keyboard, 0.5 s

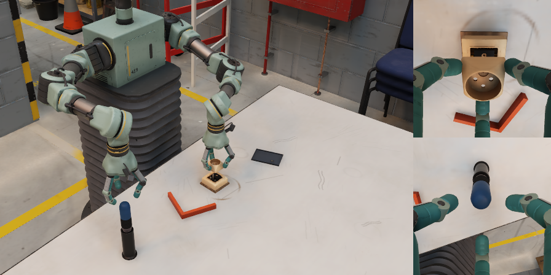R -227 949 1112, 0 100 0, -100 0 6, 61, tips 0 -39 147, 33 19 146, -33 19 147. L 49 1110 1473, 1 100 0, 98 -1 -22, 51, tips 0 36 146, 29 -16 146, -27 -15 145. Base. Camera 1204, 1 56 83, 100 -2 0

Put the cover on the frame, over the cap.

L> a1 f18 s1 x15
